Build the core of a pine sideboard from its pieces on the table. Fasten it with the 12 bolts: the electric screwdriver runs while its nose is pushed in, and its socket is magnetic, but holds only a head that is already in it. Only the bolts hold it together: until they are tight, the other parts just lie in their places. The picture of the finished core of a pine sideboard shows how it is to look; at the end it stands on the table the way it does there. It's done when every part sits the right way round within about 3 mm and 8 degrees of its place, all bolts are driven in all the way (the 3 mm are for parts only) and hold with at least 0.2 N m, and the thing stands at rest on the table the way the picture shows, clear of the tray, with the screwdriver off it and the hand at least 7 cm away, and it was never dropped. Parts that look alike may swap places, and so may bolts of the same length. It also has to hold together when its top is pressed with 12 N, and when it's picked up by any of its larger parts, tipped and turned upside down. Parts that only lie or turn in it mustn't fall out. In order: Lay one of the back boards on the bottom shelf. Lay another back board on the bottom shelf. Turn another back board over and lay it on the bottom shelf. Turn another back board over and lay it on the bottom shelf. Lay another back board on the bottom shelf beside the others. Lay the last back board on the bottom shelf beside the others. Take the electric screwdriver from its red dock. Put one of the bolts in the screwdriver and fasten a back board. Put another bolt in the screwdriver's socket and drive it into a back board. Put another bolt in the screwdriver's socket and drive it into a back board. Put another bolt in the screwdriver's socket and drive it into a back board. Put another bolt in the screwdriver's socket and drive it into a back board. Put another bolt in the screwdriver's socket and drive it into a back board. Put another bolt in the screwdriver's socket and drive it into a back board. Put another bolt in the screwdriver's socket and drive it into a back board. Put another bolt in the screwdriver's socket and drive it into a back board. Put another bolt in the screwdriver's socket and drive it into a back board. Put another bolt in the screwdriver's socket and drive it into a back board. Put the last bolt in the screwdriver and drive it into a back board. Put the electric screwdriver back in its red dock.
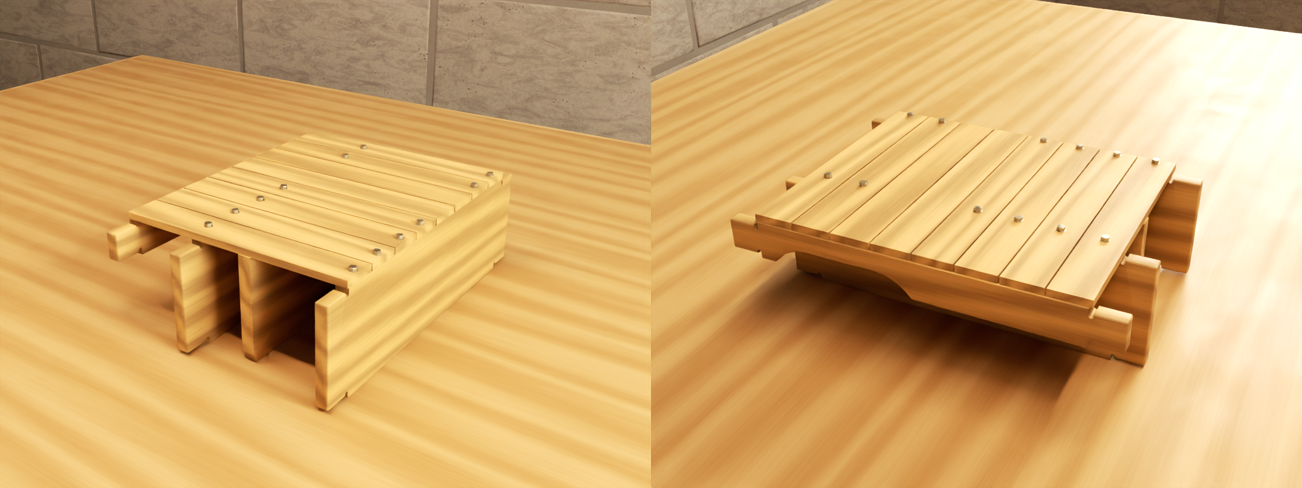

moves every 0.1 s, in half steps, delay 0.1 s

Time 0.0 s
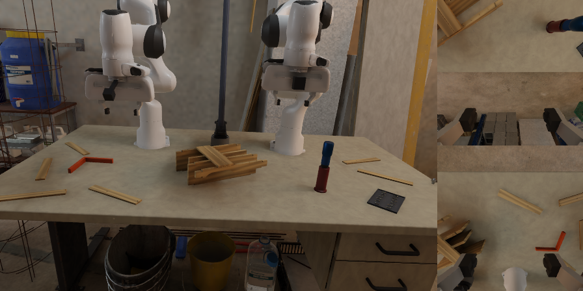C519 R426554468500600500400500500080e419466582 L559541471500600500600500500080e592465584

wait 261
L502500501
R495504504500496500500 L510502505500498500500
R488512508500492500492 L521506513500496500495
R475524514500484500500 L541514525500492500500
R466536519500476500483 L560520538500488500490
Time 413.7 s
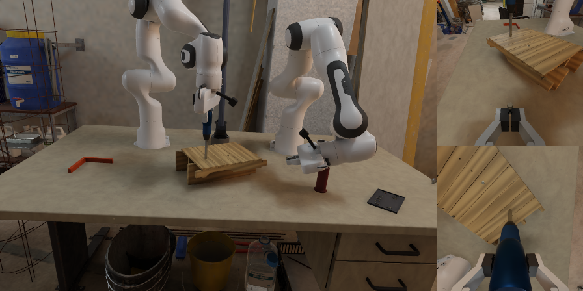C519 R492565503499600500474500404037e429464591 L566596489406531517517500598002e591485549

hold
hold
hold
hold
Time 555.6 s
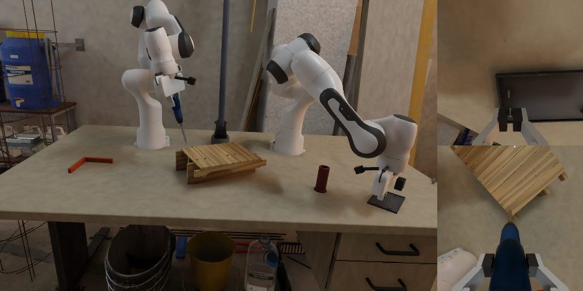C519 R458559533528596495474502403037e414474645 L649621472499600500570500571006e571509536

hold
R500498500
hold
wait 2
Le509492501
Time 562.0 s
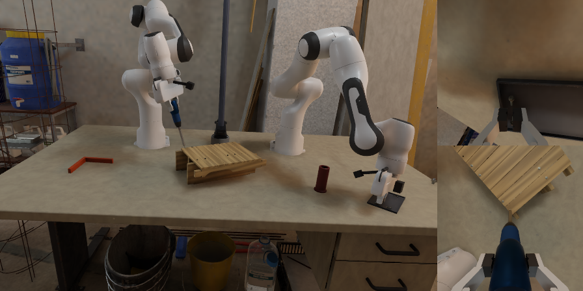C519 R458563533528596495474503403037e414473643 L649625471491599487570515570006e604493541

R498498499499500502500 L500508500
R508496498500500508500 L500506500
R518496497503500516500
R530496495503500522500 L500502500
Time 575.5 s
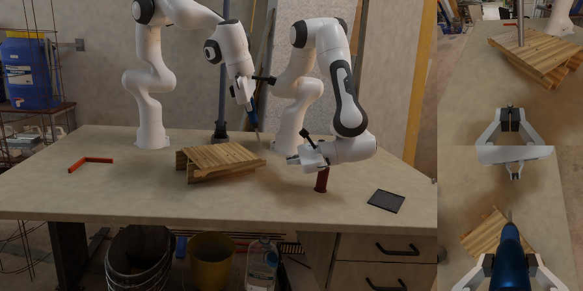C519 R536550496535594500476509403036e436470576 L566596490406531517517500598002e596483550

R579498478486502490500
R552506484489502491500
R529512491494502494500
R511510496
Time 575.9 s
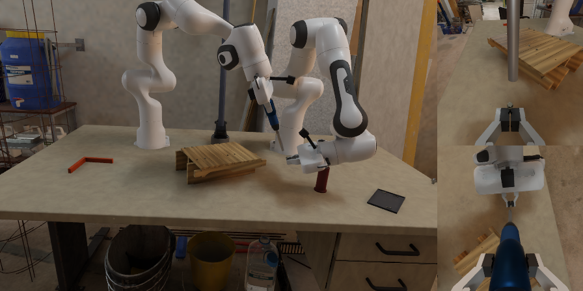C519 R548551493540591493475504403036e440474569 L566596490406531517517500598002e596483550

hold
hold
hold
hold
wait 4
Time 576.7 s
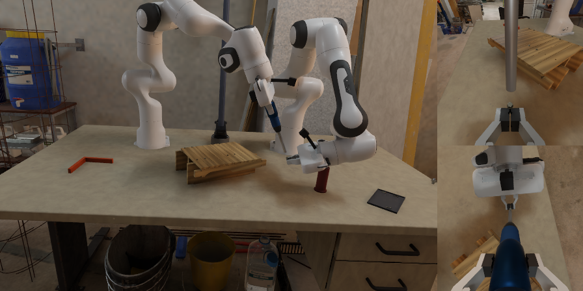C519 R549552493541591493475504403036e441474569 L566596490406531517517500598002e596484550

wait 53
R499504498
R501512498
R502518499
R504518501
R504516499
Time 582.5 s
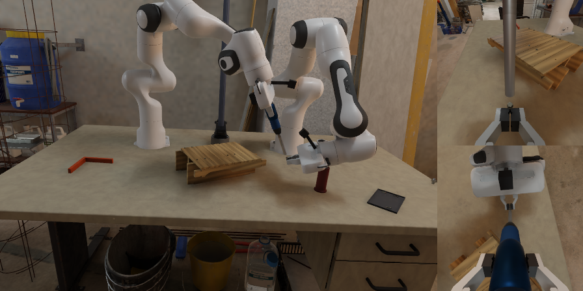C519 R549555493541591493475504403036e441475568 L566596490406531517517500598002e596484550

R504512499
R504504499
R504502499
hold
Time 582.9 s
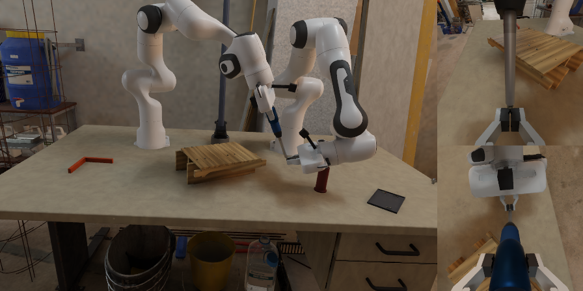C519 R550557492541591493475504403036e442476567 L566596490406531517517500598002e596484549

R504502499
hold
R504502499
R504502499 L498496501498500494500
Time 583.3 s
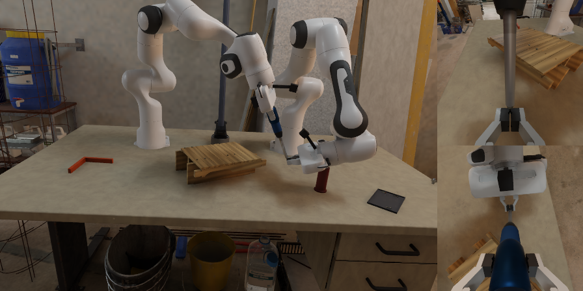C519 R550557492540591493475504403036e442476566 L566596490406531517517500598002e596484549

L500496500497500484500
R502504499 L500496500495500478500
R502508499 L500496500495500476500
R502510499 L500496500495500478500
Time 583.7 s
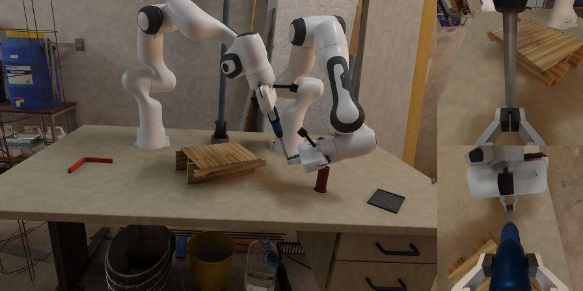C519 R551557492540591493475504403036e443477566 L567596490411542515517500599002e594480554

R504512499 L498494499497502484500
L498496501497502490500
hold
L496494499
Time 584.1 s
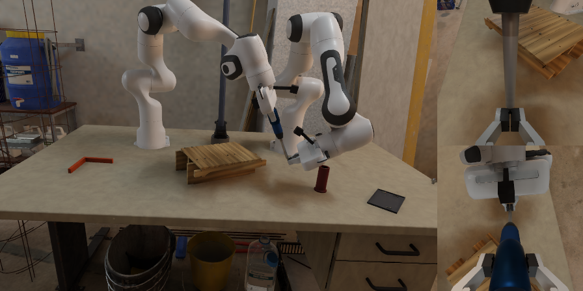C519 R551558492541591493475504403036e443477566 L567596489416551515517500599002e593478557

R500502500 L496496499500500500500
R498498501
R498498501
R500500500 L498496501
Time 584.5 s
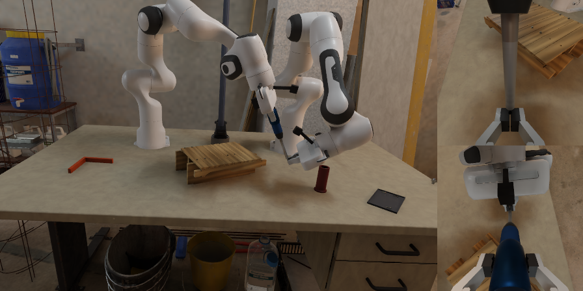C519 R551557492541591493475503403036e443477566 L567596489416552515517500599001e593478557

R500500500
hold
hold
hold
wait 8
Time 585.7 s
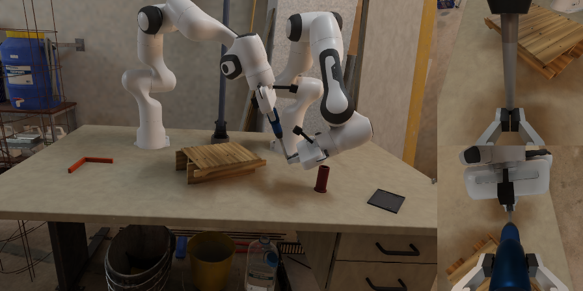C519 R551557492541591493475504403036e443477566 L567596489416552515517500599001e593477557

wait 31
R500500500
R500498500 L500500500500500500514
L500500500500500500509
hold
R500496500
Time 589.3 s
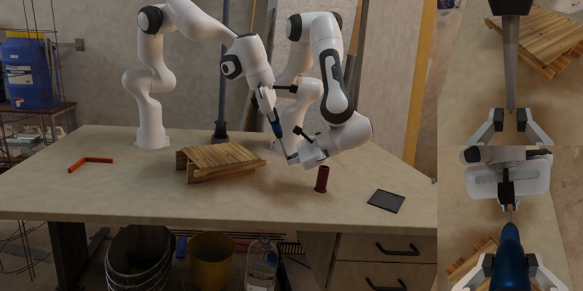C519 R551557492540591493475504403036e443477566 L567596489416552515517500599014e593477557

hold
L500500500
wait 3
L506496498
L516490497
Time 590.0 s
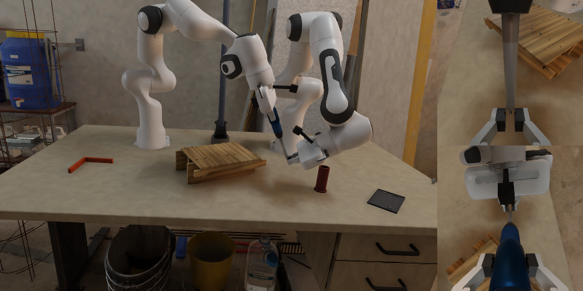C519 R551557492541591493475504403036e443476566 L567596489416552515517500599010e593477557

R496492499 L532484494499508498500
R492484500 L544480493499518496500
R480476510 L552486492497536490500
R468472524501500502500 L555496494496554487500
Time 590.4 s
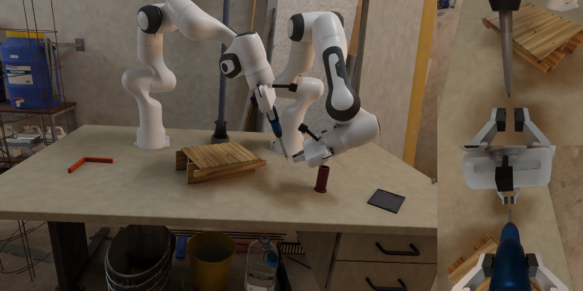C519 R549555492541591493475504403036e441475568 L574592488419554522526500596010e595478556

R453482544500500506500 L553504494493564485500e488532460
R439500560500500508500 L554510492491566484503
R432512571503500510500 L553512490489566485500
R430514574503500510500 L553514490488566487497
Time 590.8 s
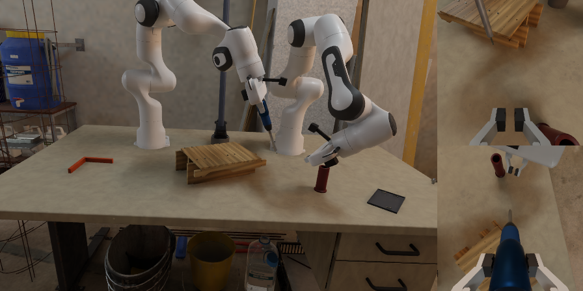C519 R538553503537592493474503403036e435468582 L586593487442564551567501575013e593484549

R432512573503500510500 L553516488486566490500
R434512572501500510500 L551516489484566490500
R438512563501500510500 L553516488483566491500
R447512554502498508500 L552516486483566493500
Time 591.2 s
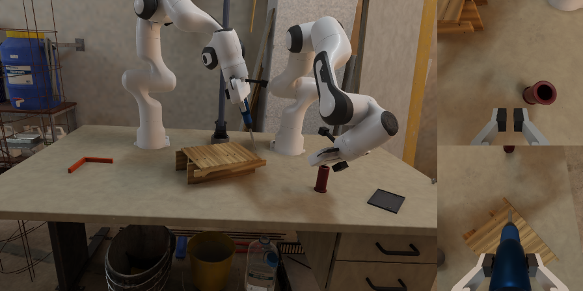C519 R524556518531595493474502403036e431464600 L598596484476574563594501535008e591487546

R463514536504500505500 L552516486482566495500
R479514521501500504500 L552516486481566500500
R492510509 L554514484482566501503
R499504502 L552516484482566501503
